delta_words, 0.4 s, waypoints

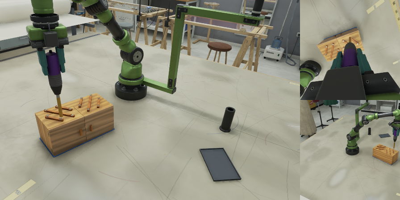R -268 278 624, 2 100 -2, -83 0 -55, 37. Camera 1348, 3 51 86, 100 -6 0

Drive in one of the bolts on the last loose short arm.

R right 1 up 3 near 3 close 10
